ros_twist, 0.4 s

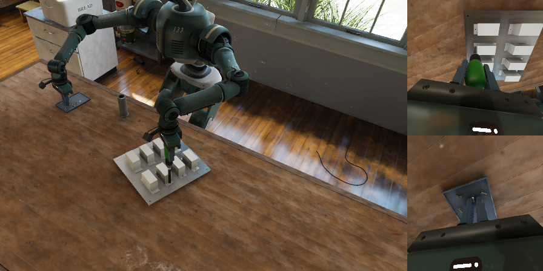R 520 -341 15, 0 0 -100, -5 -100 0, 8. L 535 407 185, 0 0 -100, -42 -91 0, 35. Base. Camera 1138 1023 1091, -58 -44 -68, -65 76 5

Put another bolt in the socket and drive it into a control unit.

right_twist: {linear: {x: 0.001, y: 0.000, z: -0.001}, angular: {x: 0.00, y: 0.00, z: 0.00}}
right_gripper: {position: 0.000}
left_twist: {linear: {x: 0.000, y: 0.000, z: -0.005}, angular: {x: 0.00, y: 0.00, z: 0.00}}
left_gripper: {position: 0.000}
cmd_vel: {linear: {x: 0.000, y: 0.000}, angular: {z: 0.000}}
